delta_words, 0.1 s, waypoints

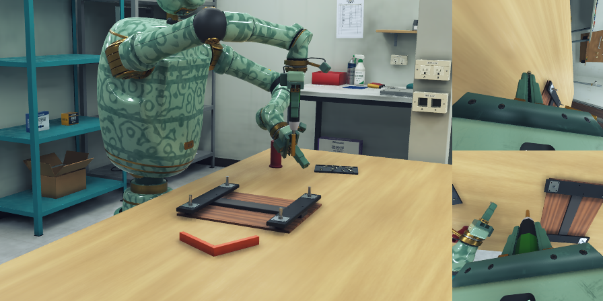R 203 256 1842, 0 100 0, -11 0 -99, 30. L 254 435 1970, 50 61 -61, 2 -72 -70, 3. Base. Camera 502, 0 20 98, 100 -2 0

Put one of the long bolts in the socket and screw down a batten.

R up 2 tipaway 0 close 29 L left 29 up 9 near 55 tipaway 5 cw 15 tipright 29 close 2 B500500500
